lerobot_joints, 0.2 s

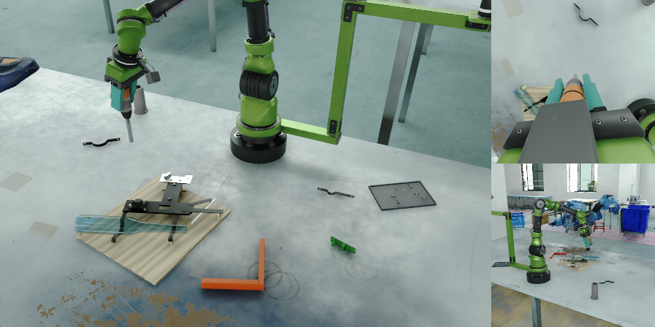R joints 3 0 -35 112 -36 68 44, 253 -270 228, -2 -31 -95, -100 5 1, 35. Camera 1054 430 787, -73 -33 -60, -41 91 0
{"j1.pos": 2.9, "j2.pos": 0.2, "j3.pos": -35.4, "j4.pos": 112.0, "j5.pos": -36.2, "j6.pos": 68.5, "j7.pos": 43.6, "grip.pos": 37}

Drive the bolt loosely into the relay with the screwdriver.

{"j1.pos": -0.1, "j2.pos": 5.1, "j3.pos": -32.1, "j4.pos": 108.4, "j5.pos": -34.4, "j6.pos": 69.4, "j7.pos": 48.5, "grip.pos": 27}
